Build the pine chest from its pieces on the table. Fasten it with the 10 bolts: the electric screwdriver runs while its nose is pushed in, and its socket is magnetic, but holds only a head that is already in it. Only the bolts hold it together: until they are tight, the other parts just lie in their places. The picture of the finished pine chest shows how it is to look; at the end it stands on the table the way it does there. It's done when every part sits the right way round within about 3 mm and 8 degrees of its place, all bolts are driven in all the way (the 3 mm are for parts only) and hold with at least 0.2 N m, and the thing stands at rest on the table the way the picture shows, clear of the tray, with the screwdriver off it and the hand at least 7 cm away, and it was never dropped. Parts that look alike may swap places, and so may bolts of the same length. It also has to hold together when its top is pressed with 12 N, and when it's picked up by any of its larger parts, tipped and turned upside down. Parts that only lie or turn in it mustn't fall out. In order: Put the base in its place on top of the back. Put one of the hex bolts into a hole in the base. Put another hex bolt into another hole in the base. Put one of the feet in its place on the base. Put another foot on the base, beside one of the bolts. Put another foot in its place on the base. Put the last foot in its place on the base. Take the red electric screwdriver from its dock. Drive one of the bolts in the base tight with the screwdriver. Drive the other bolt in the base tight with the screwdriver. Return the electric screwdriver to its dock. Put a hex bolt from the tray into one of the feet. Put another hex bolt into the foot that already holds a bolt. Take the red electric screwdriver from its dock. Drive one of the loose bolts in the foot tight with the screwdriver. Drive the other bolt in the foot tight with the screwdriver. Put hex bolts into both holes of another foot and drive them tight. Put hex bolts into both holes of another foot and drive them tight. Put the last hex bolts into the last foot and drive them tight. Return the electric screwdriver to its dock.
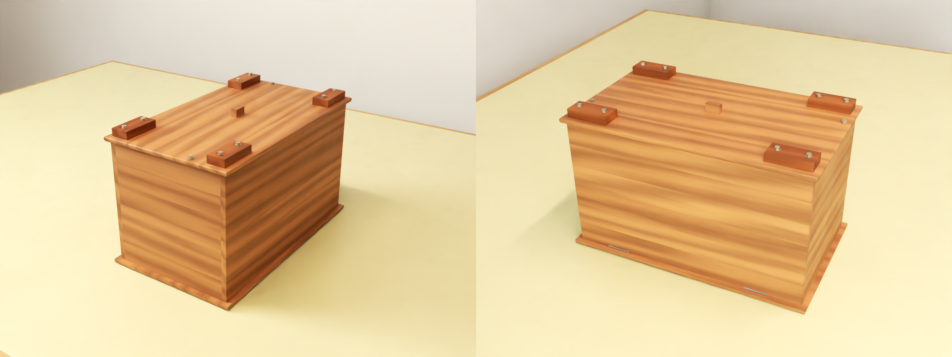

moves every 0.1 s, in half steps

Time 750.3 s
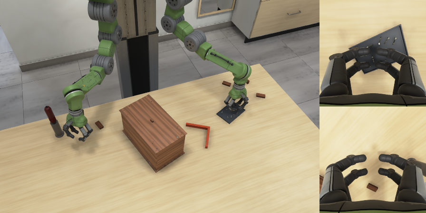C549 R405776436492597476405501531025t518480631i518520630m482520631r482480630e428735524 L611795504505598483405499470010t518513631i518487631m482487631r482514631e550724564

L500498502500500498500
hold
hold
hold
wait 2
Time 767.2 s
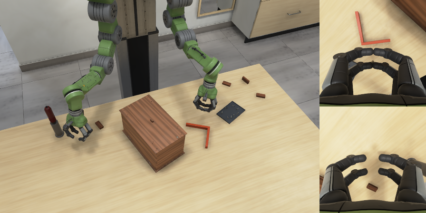C549 R405776436493597476405501531025t518480631i518520630m482520631r482480630e428735524 L558766476494598482407501536000t518507630i518494629m482494629r482507629e536718559

L413460459487520508500
L416462458482520511500e487502490
Re500494500 L418462454480520513500
L418462454477520515500
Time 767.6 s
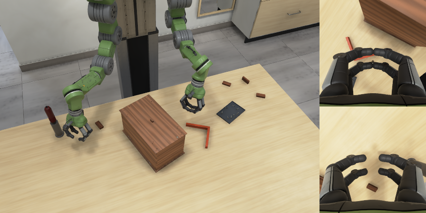C549 R405776436493597476405501531025t518480631i518520630m482520631r482480630e428735524 L540758467485595473413500549000t518507630i518494629m482494629r482507629e532717557

L414460456475520516500
L411466459475520516500e489514492
L409462459475516516500
L411462461477512518500
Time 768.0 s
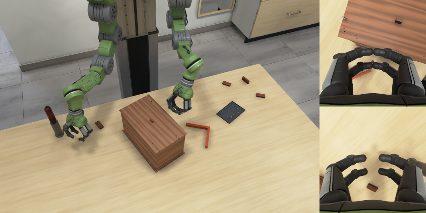C549 R405776436493597476405501531025t518480631i518520630m482520631r482480630e428736524 L521750458471587460420501560000t518507630i518494629m482494629r482507629e530718555

L410460467477508518500i500502499r500498499
L408466479477504518500
L405468497474500520500
L407470513474500522500
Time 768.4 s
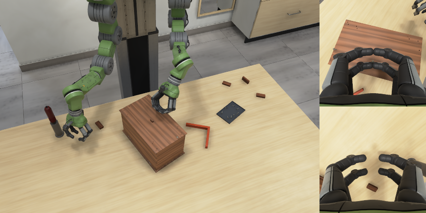C549 R405776436493597476405501531025t518480631i518520630m482520631r482480630e428735524 L501742452458575448422500563000t518507630i518494629m482494629r482507629e526720558

L407470525472500522500
L407470533472500522500
L410470542469500525500
L417472549465502529500
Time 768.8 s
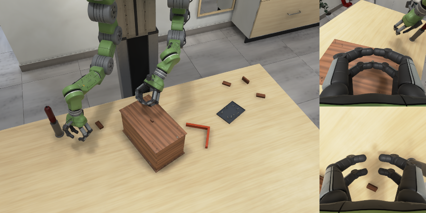C549 R405776436493597476405501531025t518480631i518520630m482520631r482480630e428735524 L481735458448556435422501563000t518507630i518494629m482494629r482507629e524726570

L425474551461502530500
L433478548460500532500
L449484540463500530500
L462494534467500527500
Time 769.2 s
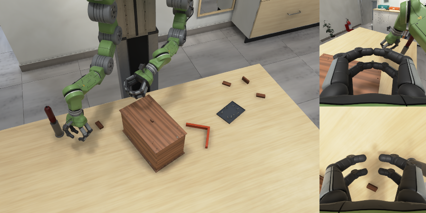C549 R405776436493597476405501531025t518480631i518520630m482520631r482480630e428735524 L467730468439525424422501563000t518507630i518494629m482494629r482507629e526733586

L478500523479500519500
L490502513488500510500
L497500506493502505500
L499500504
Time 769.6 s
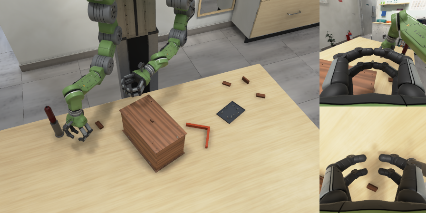C549 R405776436493597476405501531025t518480631i518520630m482520631r482480630e428735524 L463729471438511423422500563000t518507630i518494629m482494629r482507629e528737590

hold
hold
hold
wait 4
R502502502 L501504504
